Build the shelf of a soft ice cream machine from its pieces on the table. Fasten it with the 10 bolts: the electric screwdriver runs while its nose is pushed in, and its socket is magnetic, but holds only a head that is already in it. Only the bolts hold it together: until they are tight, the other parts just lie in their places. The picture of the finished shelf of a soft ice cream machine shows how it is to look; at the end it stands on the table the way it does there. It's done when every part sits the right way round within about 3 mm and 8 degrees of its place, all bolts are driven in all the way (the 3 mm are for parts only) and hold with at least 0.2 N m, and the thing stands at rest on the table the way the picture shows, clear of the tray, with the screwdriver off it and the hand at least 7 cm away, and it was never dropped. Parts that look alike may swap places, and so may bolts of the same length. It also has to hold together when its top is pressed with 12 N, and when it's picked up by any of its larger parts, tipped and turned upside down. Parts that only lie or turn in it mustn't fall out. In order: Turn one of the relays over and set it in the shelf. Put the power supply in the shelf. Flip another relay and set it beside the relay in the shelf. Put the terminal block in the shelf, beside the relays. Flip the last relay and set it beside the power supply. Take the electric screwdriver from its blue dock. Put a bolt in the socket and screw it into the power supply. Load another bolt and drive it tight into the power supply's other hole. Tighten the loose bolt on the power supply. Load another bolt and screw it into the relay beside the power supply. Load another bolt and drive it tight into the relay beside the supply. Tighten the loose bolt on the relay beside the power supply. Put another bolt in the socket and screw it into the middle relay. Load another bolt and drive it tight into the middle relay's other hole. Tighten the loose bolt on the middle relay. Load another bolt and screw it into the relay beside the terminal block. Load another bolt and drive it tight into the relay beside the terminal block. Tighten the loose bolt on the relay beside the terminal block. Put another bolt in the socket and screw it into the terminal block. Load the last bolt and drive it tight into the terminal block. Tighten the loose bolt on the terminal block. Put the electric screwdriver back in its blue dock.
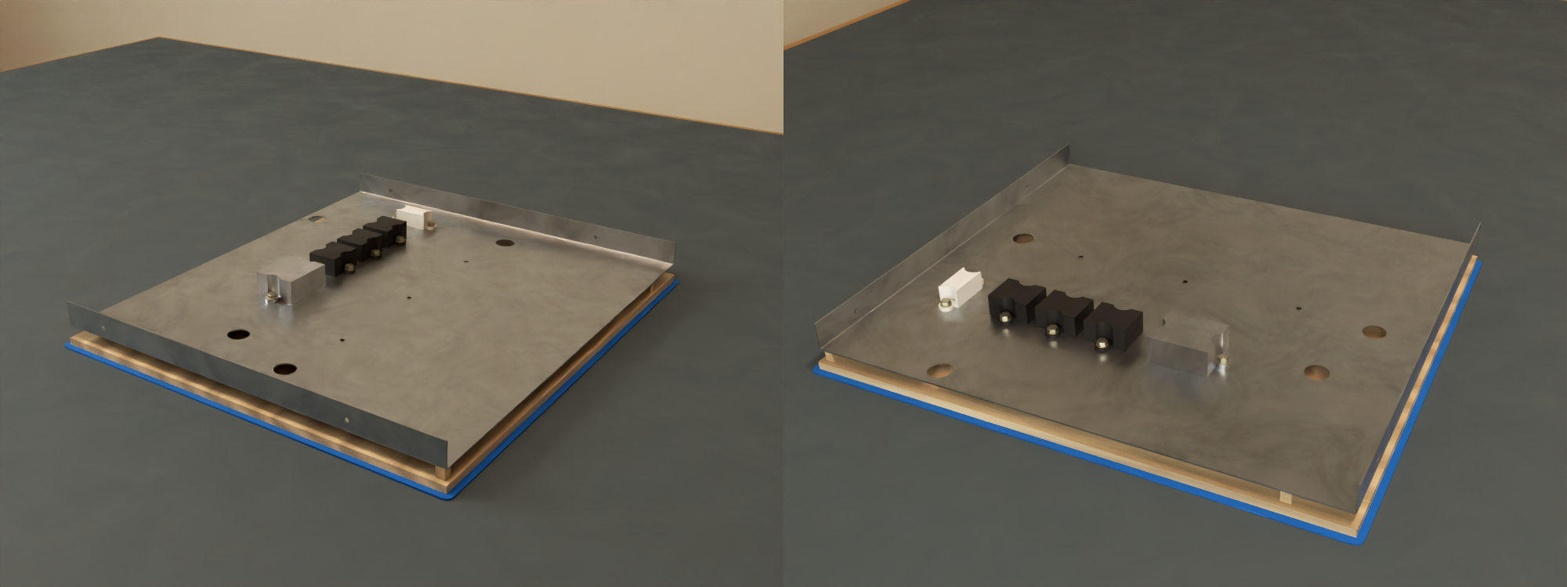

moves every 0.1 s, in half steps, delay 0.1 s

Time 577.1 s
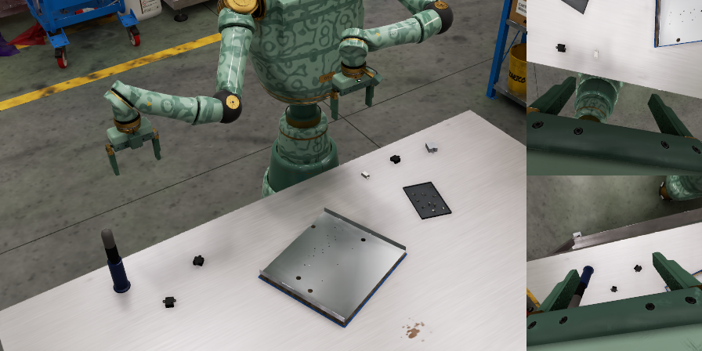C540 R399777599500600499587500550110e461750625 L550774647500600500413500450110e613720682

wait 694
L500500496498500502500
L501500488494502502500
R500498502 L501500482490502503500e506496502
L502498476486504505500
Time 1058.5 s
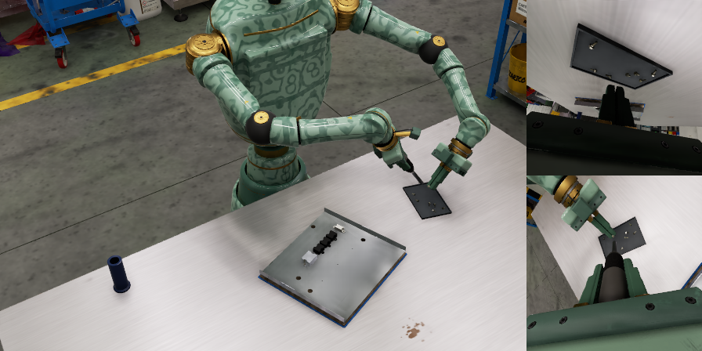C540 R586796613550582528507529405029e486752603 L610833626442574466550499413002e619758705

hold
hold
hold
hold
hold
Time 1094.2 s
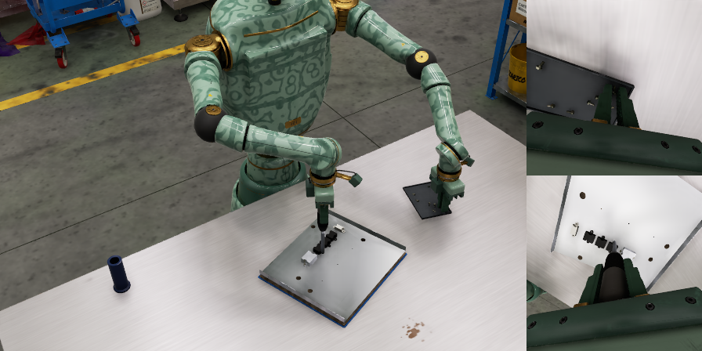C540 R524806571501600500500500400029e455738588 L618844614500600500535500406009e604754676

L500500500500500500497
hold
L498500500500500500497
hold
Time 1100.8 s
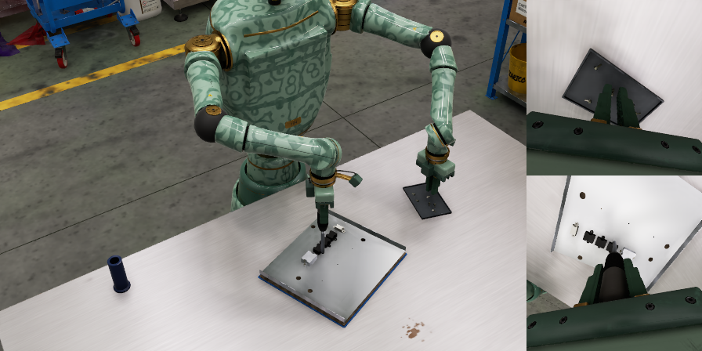C540 R524806571501600500500500400029e455738588 L612840629500600500558500419010e617745690

hold
hold
hold
hold
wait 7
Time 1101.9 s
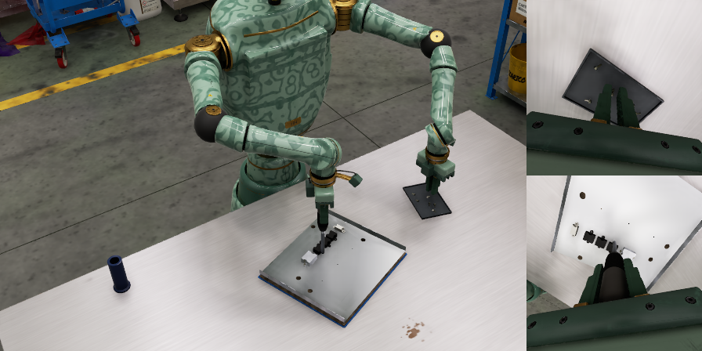C540 R524806571501600500500500400029e455738588 L612840629500600500558500419010e617745690

hold
hold
hold
hold
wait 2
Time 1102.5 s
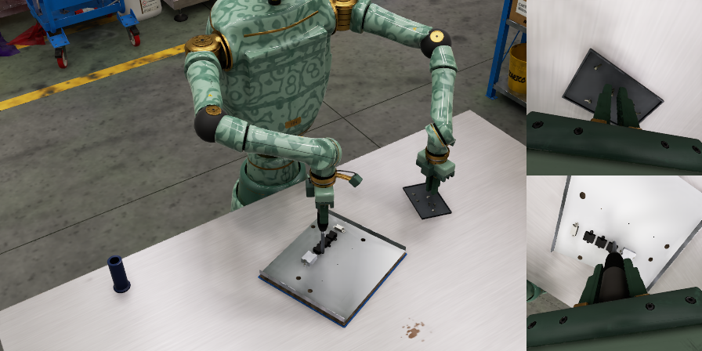C540 R524806571501600500500500400029e455738588 L612840629500600500558500419010e617745690

hold
hold
hold
hold
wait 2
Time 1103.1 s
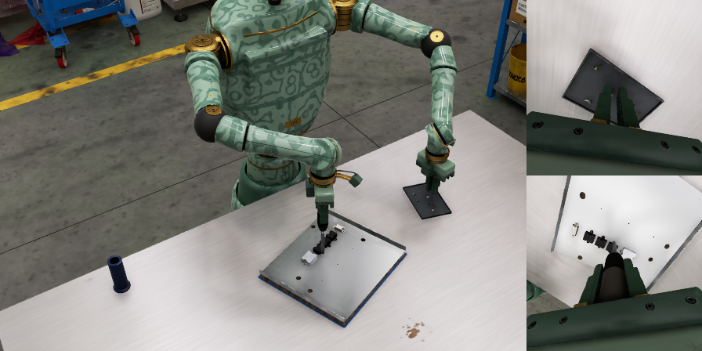C540 R524806571501600500500500400029e455738588 L612840629500600500558500419010e617745690

hold
hold
hold
hold
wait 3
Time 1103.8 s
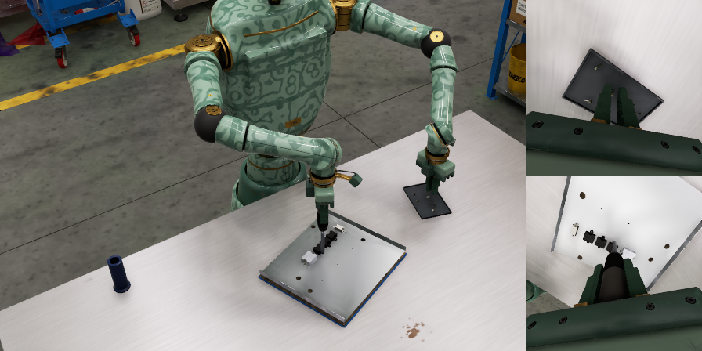C540 R524806571501600500500500400029e455738588 L612840629500600500558500419010e617745690

hold
hold
hold
hold
hold
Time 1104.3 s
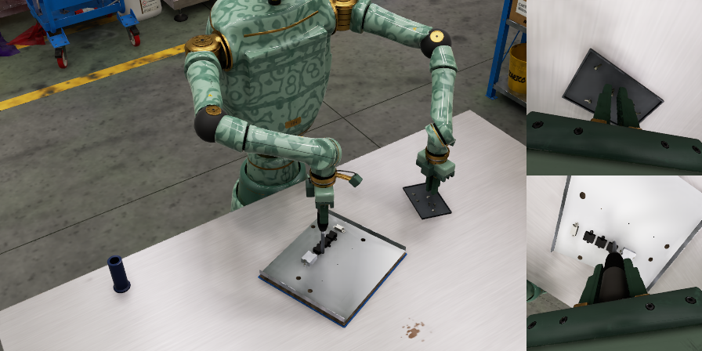C540 R524806571501600500500500400029e455738588 L612840629500600500558500419010e617745690

L500504500500502500500
L498512500500506500500
L498516500500506500500
L500516500500504500500
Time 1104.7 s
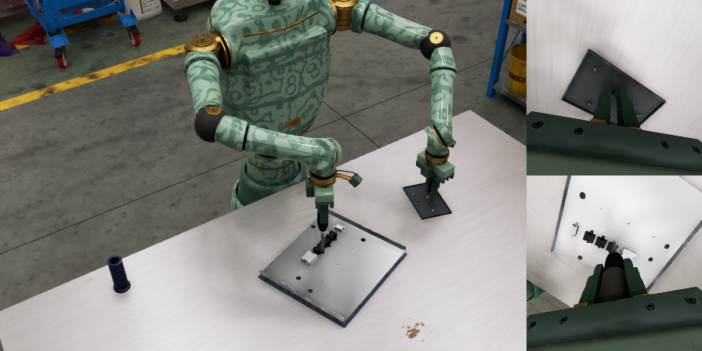C540 R524806571501600500500500400029e455738588 L612841629500600500556500417010e617746690

L500514500
L498510500500502500500
L498506500
hold
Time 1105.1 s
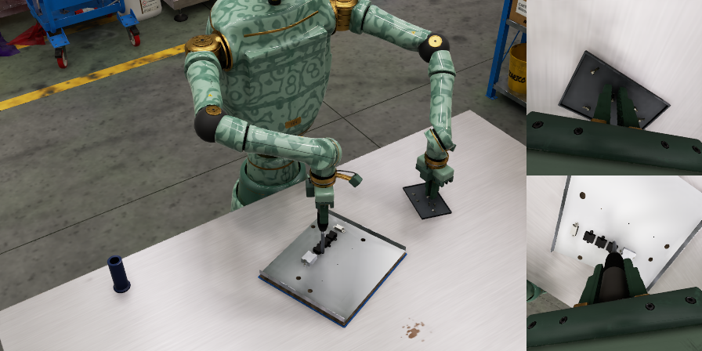C540 R524806571501600500500500400029e455738588 L612844629500600500554500416010e616748689

L500502502500500500503
hold
L500502502500500500494
hold
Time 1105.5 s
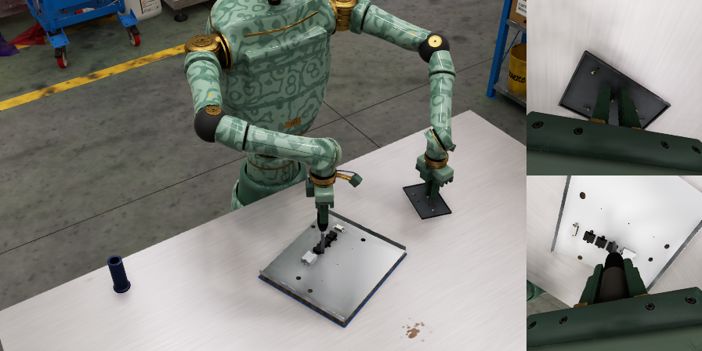C540 R524806571501600500500500400029e455738588 L612844629500600500554500416013e616748689

hold
hold
hold
hold
L500502502500500500495
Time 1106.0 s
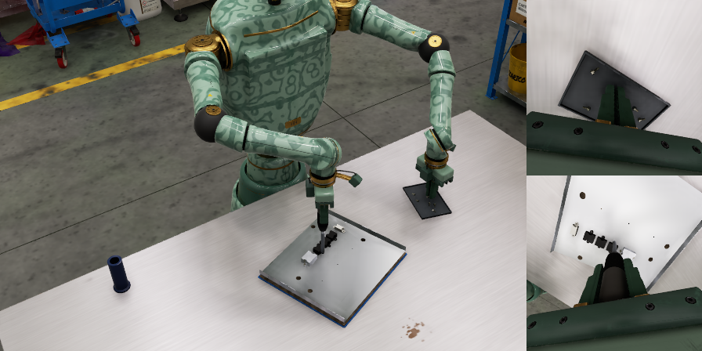C540 R524806571501600500500500400029e455738588 L612844629500600500554500416003e616748689

hold
hold
hold
hold
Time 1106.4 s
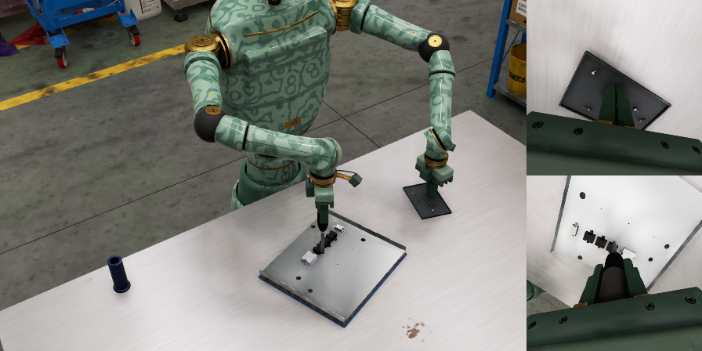C540 R524806571501600500500500400029e455738588 L612844629500600500554500416001e616748689

hold
hold
hold
hold
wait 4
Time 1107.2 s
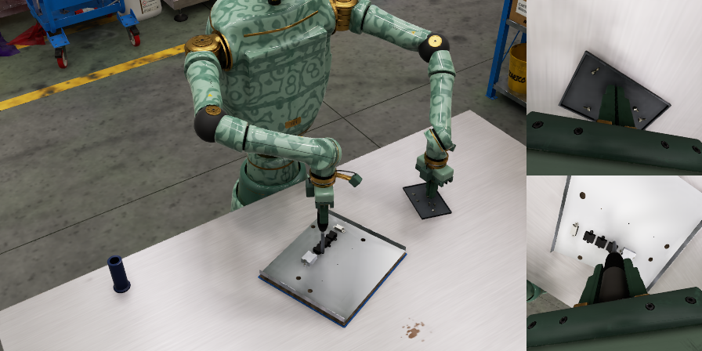C540 R524806571501600500500500400029e455738588 L612844629500600500554500416002e616748689

hold
R498500500 L500496500
R498488502 L500486500
R500472502 L500474498495500508500
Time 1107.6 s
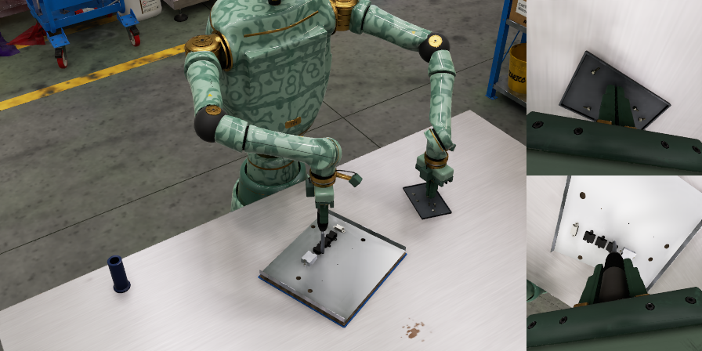C540 R524806571501600500500500400029e455738588 L612844629500600500554500416002e616748689

R504452504502500500500 L498470496484502527500
R521448517504500496500 L496474498475504544500
R550460535507500488500 L498482496471504550500
R571472551509500483500 L498488494469504550500
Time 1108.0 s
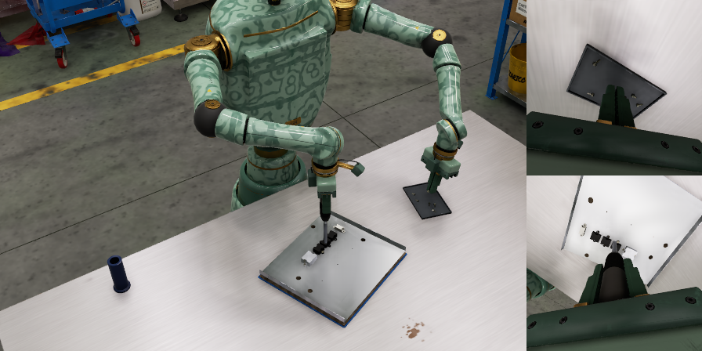C540 R528797573503600503500503400029e456734588 L611838628477597487552501415002e619748697

R579478555511500481500 L496488494467504552500
R579480555511500479500 L494482494469502548500
R579482555511500479500 L493480491478502533500
R580488557511500479500 L493482491487500517500
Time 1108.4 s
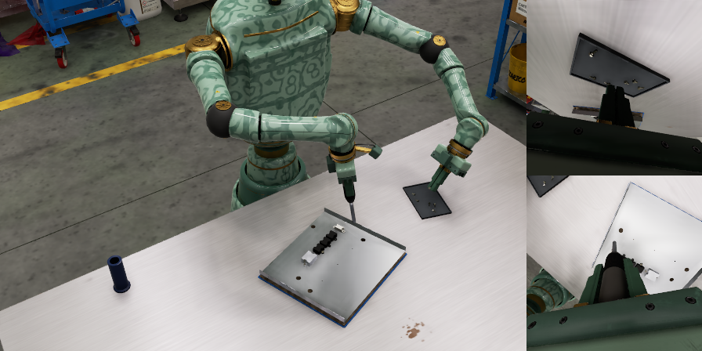C540 R545793585517598511501511401029e463735590 L611835626446578469550500413002e620758704

R582494558511500479500 L494490496
R584498560511500479500
R582500558512500477500
R580504557512500477500
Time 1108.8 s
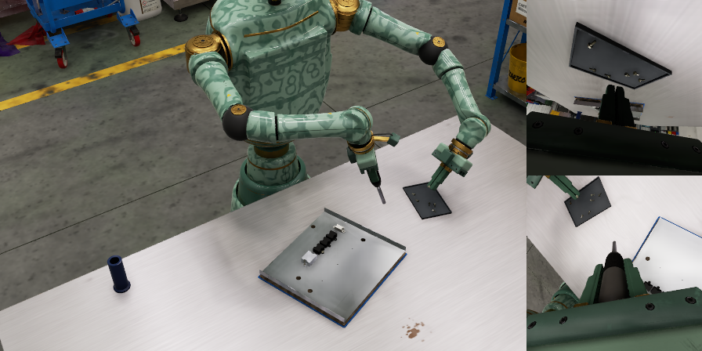C540 R563792597532593519503519402029e473741593 L610833625442574466550500413002e619759705

R578506557511502479500
R577510555511502481500
R571516549509500483500
R560522538507500484500
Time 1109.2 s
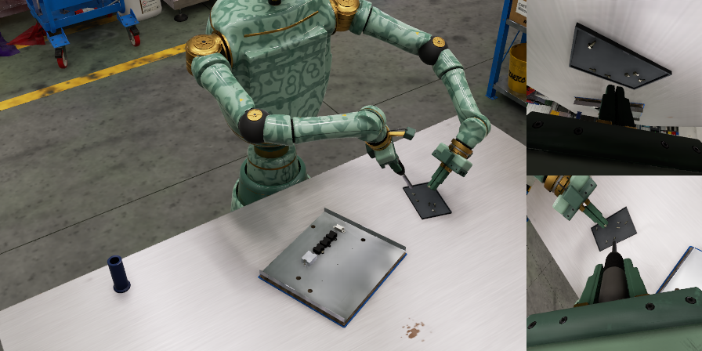C540 R581794609545585527506527404029e482748599 L610833625442574466550500414002e619759705

R538524525
R517518511
R506508504
hold
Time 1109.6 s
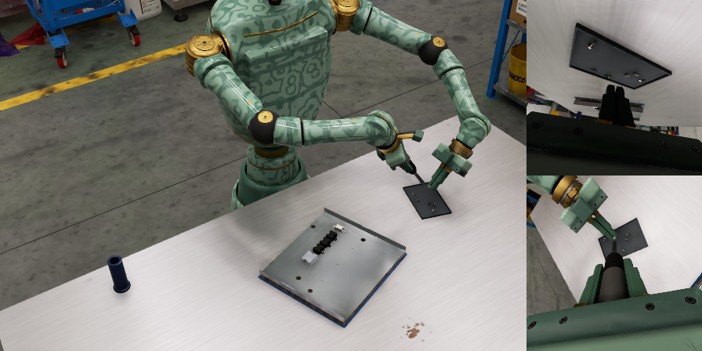C540 R588799614549582529507529405029e489753604 L610833625442574466550500413002e619759705

hold
R498498500
hold
R498498500
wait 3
R498498500500500498500
hold
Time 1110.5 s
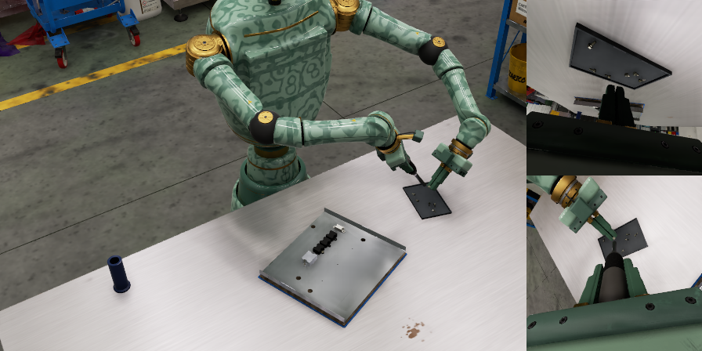C540 R588799614549582528507529404029e489753604 L610833625442574466550500413002e619759705

hold
R500496502
hold
hold
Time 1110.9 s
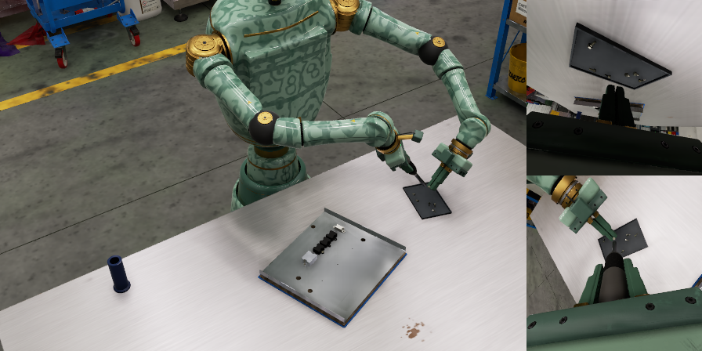C540 R588799613550582529507529405029e488753604 L610833625442574466550500413002e619759705

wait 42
L498498500
L492496499
L488492499500502500500
L488492499
L488492499
